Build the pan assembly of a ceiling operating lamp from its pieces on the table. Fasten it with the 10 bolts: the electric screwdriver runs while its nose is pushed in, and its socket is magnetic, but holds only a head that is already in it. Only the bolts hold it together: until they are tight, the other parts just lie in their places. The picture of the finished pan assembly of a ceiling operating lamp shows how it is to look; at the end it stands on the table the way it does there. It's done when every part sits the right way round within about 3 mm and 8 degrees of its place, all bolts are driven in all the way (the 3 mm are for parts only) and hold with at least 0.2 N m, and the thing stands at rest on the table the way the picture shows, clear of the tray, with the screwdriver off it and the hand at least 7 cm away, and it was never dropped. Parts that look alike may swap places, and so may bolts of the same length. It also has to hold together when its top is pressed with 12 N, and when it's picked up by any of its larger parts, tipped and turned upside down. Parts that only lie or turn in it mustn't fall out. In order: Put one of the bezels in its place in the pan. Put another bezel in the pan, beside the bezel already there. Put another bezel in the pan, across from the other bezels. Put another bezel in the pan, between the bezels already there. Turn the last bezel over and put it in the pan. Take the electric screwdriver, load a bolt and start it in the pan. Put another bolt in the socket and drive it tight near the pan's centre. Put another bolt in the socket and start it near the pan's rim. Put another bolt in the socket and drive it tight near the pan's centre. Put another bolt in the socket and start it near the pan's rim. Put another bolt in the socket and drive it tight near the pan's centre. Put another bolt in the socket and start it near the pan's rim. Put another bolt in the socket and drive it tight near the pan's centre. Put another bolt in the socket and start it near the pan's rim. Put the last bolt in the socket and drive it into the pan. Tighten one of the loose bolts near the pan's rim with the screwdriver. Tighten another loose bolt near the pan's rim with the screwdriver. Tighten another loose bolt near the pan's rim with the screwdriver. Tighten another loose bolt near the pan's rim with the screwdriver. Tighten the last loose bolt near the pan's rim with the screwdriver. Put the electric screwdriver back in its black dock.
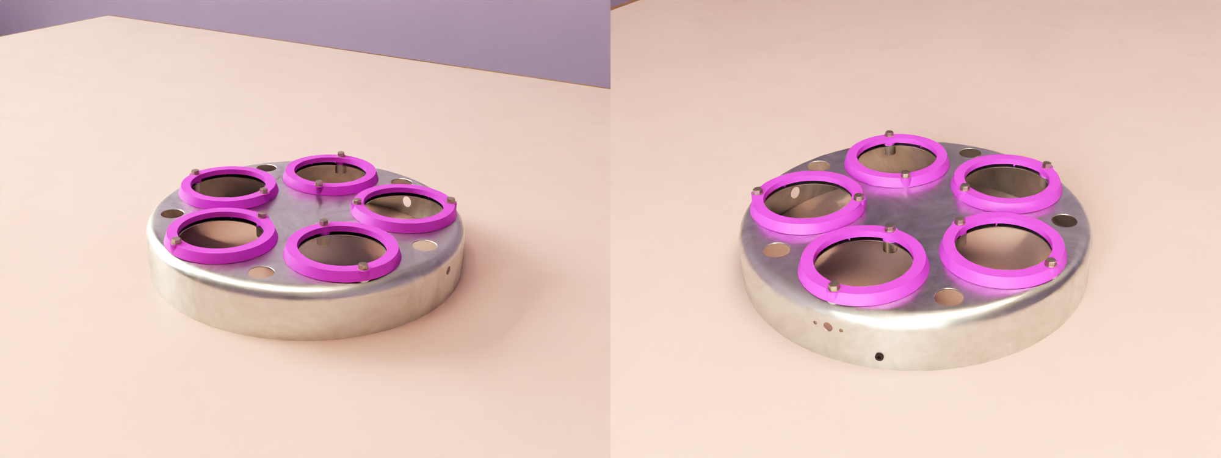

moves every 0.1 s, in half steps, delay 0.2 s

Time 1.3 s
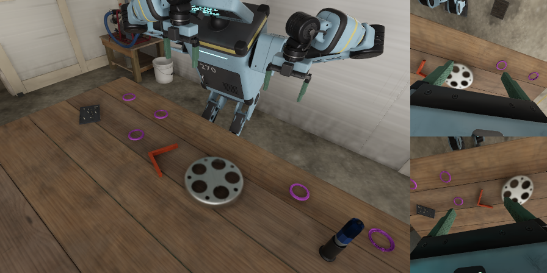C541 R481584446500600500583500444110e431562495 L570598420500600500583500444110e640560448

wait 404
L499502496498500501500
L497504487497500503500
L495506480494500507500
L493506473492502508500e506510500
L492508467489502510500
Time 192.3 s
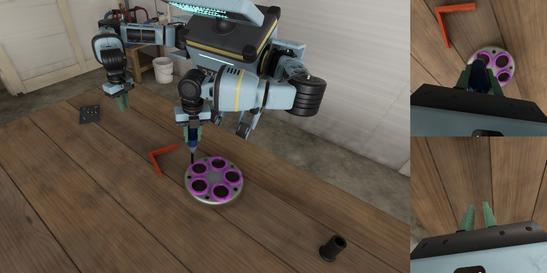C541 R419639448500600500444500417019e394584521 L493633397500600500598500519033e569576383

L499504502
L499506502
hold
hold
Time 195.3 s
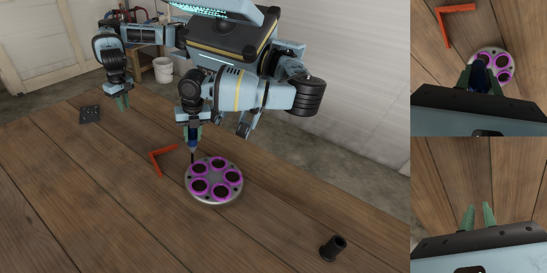C541 R419639448500600500444500417019e394584521 L493633397500600500598500519033e569576383

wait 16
L500502500
L500498500
L500496500
hold
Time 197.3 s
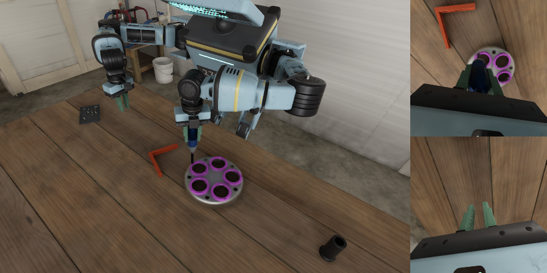C541 R419639448500600500444500417019e394584521 L493633397500600500598500519033e569576383

L500502500
L500506500
hold
hold
hold
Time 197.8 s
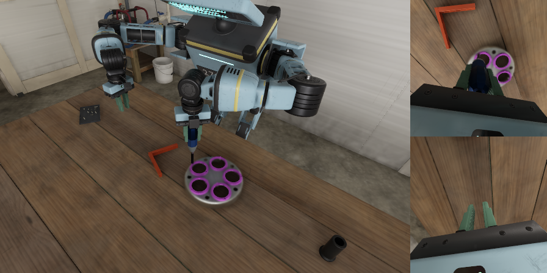C541 R419639448500600500444500417019e394584521 L493633397500600500598500519033e569576383

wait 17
L500506500
hold
L498508499
hold
L500508500
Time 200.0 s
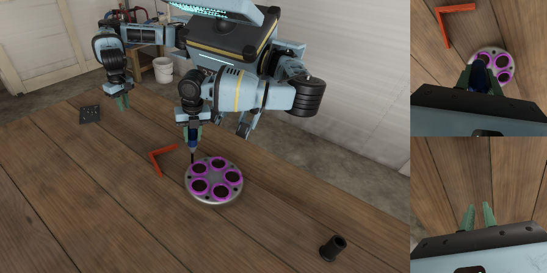C541 R419639448500600500444500417019e394584521 L493634397500600500598500519033e569576383

hold
hold
hold
hold
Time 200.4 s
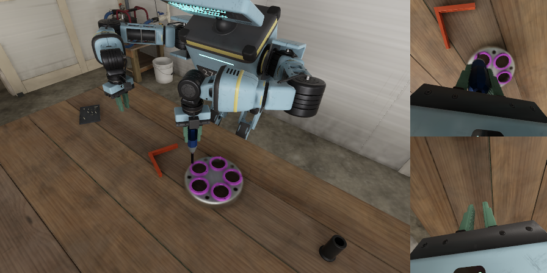C541 R419639448500600500444500417019e394584521 L493634397500600500598500519033e569577383

hold
hold
L500508500
hold
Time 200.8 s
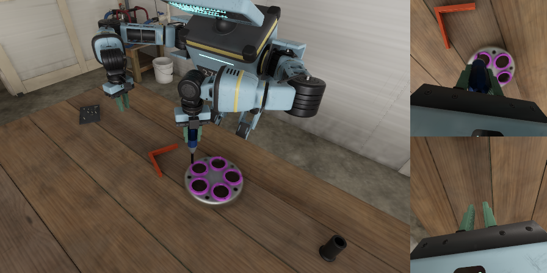C541 R419639448500600500444500417019e394584521 L493634397500600500598500519033e569577383

hold
hold
hold
hold
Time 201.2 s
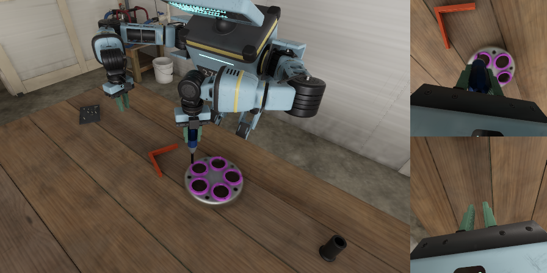C541 R419639448500600500444500417019e394584521 L493634397500600500598500519033e569577383

hold
L500508500
hold
hold
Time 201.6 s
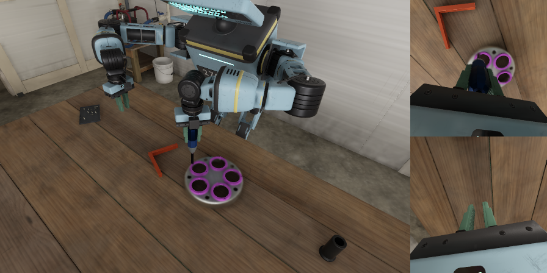C541 R419639448500600500444500417019e394584521 L493634397500600500598500519033e569577383

hold
hold
hold
hold
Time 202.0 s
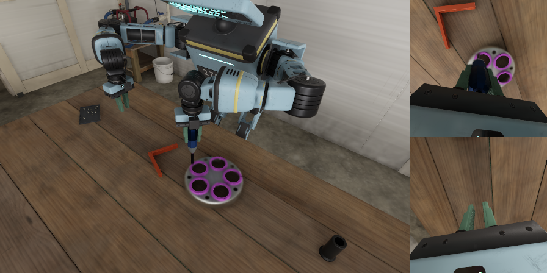C541 R419639448500600500444500417019e394584521 L493634397500600500598500519033e569577383

L501508498
hold
L499504498
L498498499
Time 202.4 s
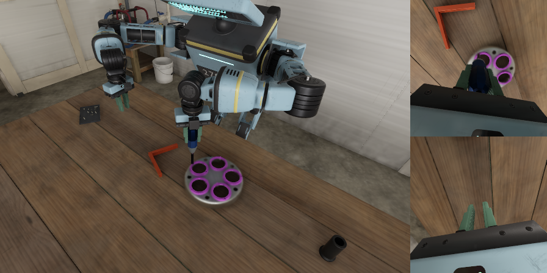C541 R419639448500600500444500417019e394584521 L493635397500600501598500519033e569577383

L500498500
hold
hold
hold
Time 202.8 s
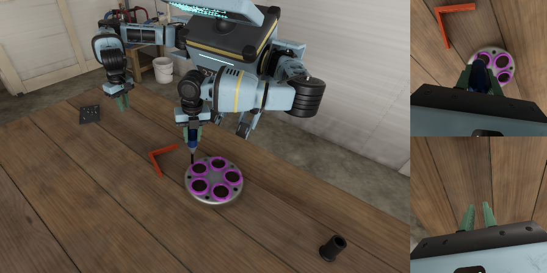C541 R419639448500600500444500417019e394584521 L493634397500600501598500519033e569577383

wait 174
R500496500
R500490500
R498486501500504500500
R493484502500510500500
R484484504500522500500
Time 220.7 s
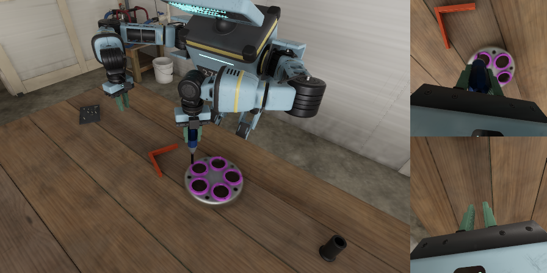C541 R419638448500600500444500417019e394584521 L493634397500600501598500519033e569577383

R475488510500536500500
R465498516500552500491
R456510517500568500500
R449518520500576500500
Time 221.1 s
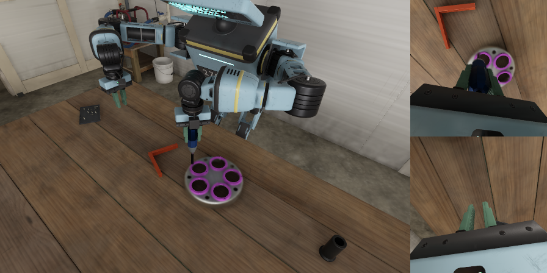C541 R416635450500600500431500427019e393583523 L493634397500600501598500519033e569577383

R444524523500582500500e497506534
R444526523500584500500
R444526523500584500500
R444530525500586500500
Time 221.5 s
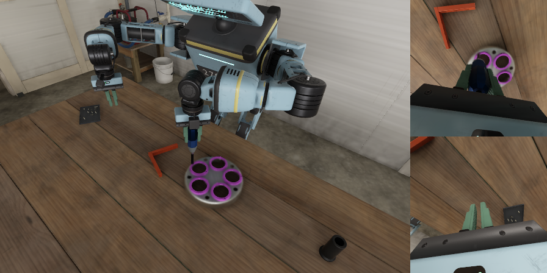C541 R405638454501600500403500475010e393585530 L493634397500600501598500519033e569576383

R444528523499586502500
R445528521499584502500e501506521
R443526520500584500500
R443528522500586500500
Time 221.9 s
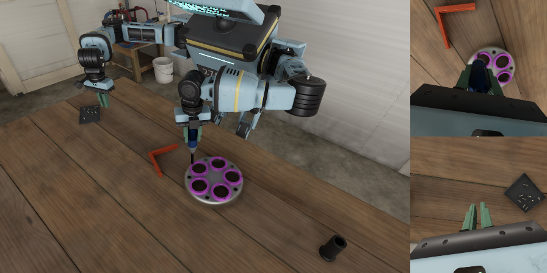C541 R393644459500600499407500538010e392587536 L493634397500600501598500519033e569576383

R444530523500586500500
R443526522500584500500
R444524523500584500500
R444526523500586500500e498502508
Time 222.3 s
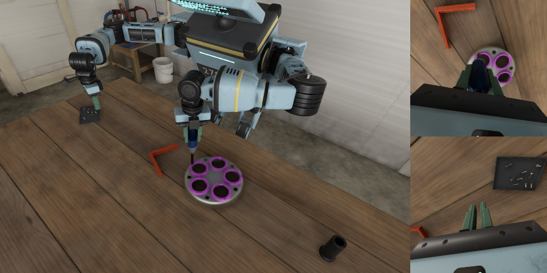C541 R380650464500600499449501586010e392589540 L493634397500600501598500519033e569575383

R444526523502586501500
R444526523501582502500
R447526519499578502500
R454534517500570500500
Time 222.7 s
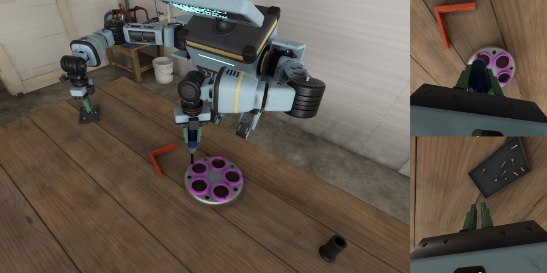C541 R368656469500600500510500599010e392591541 L493634397500600501598500519033e569577383

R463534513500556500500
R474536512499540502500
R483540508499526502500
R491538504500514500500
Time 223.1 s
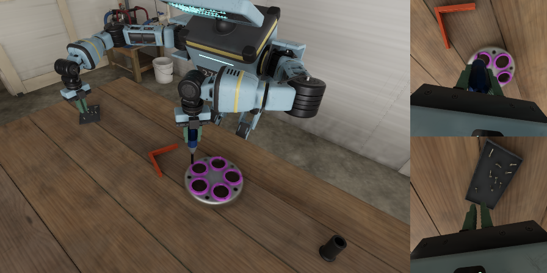C541 R358662473500600500558500581010e392593540 L493634397500600501598500519033e569577383

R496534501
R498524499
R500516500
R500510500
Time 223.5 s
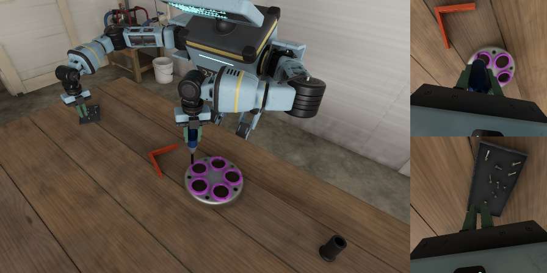C541 R356670474499600500569501573010e392596539 L493634397500600501598500519033e569577383

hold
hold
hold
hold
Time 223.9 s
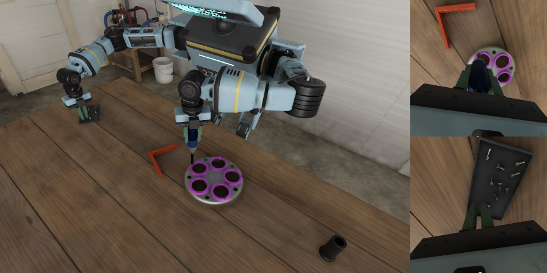C541 R356673474499600500568501573010e392597538 L493634397500600501598500519033e569577383

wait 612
R500494500
R500490500500494500500
R500488500500482500500
R499488502500470500500e499488504
R501486504500454500500 Le499492502
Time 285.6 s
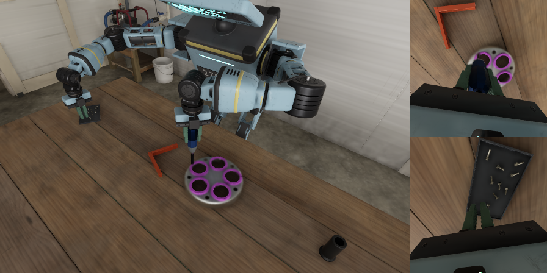C541 R356672474499600500567501574010e392597539 L493634397500600501598500519033e569577383

R500488506500440500500
R500492506500428500500
R502498507500418500503
R502500507500414500500
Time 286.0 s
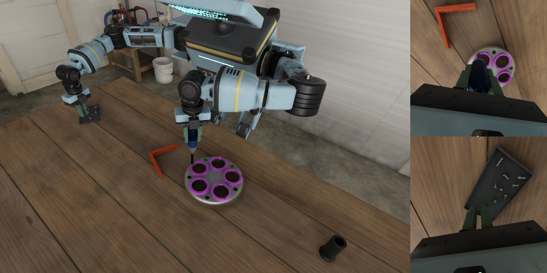C541 R356669475499600499539501592010e392595540 L493634397500600501598500519033e569576383

R502500509500414500496
R502500509500414500500e502496507
R502500509500414500500 Le500502500
R502502507500412500500e500496506
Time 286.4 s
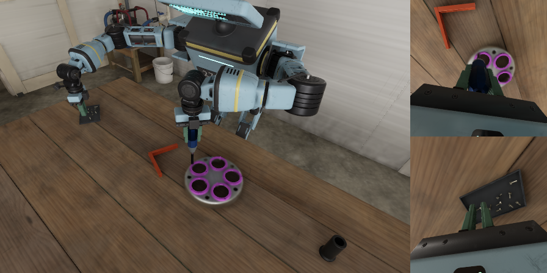C541 R356669477500600499478501597009e392596542 L493634397500600501598500519033e569576383

R504504509500412500500
R499494504498414499500
R503506511502412501500
R502500509500412500500
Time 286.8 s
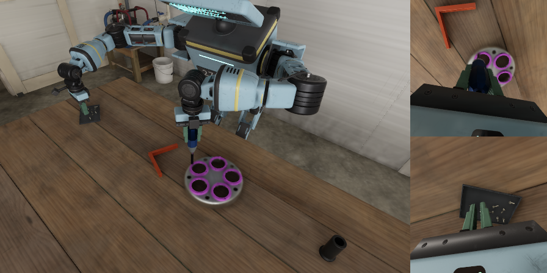C541 R357668478499600499423500564009e393595544 L493634397500600500598500519033e569575383

R502500509500414500500 L500500500
R502500507500414500500
R502498507500412500500e500494506
R502498509500412500500
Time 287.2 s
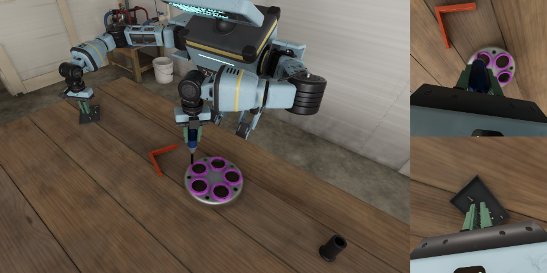C541 R357669480500600500400500504009e393595546 L493634397500600500598500519033e569575383

R500500508500414500500
R502502509500414500500
R502502507500416500500
R502506507500426500500
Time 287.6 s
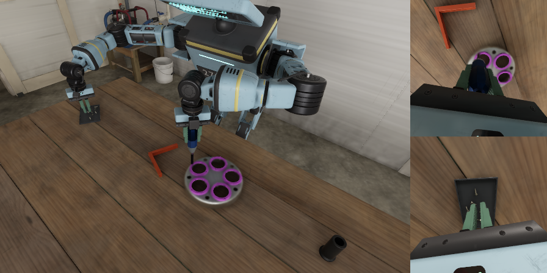C541 R358669482500600500418500442009e393595547 L493634397500600500598500519033e569575383

R501510504500438500500
R501512504500454500500
R501514504500468500500e499496498
R499512502500482500500
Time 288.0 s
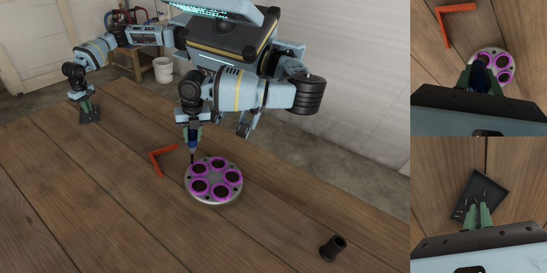C541 R358670484499600500462500408009e393596549 L493634397500600500598500519033e569575383

R498508499
R500506500
hold
hold
